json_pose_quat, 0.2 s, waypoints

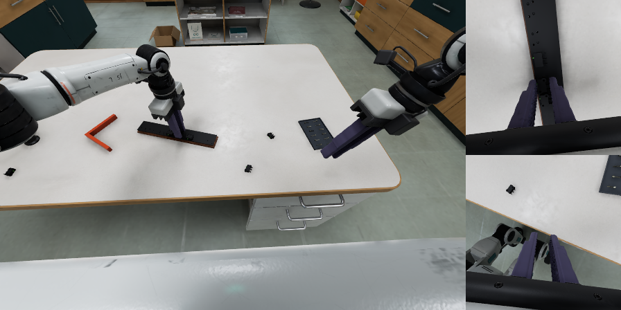R 380 -263 167, 0 33 -94, 17 -93 -33, 22. L 583 170 40, 0 0 -100, 96 -29 0, 22. Base. Camera 141 -3 529, 56 -3 -83, -5 -100 0
{"right": {"position": [0.380, -0.263, 0.167], "rotation": [0.167, -0.982, -0.083, -0.014], "gripper": 0.022}, "left": {"position": [0.583, 0.170, 0.040], "rotation": [0.000, -0.802, -0.597, -0.001], "gripper": 0.022}, "base": [0.000, 0.000, 0.000]}

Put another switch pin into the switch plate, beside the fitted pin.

{"left": {"position": [0.583, 0.170, 0.037], "rotation": [-0.001, -0.803, -0.596, -0.002], "gripper": 0.000}}
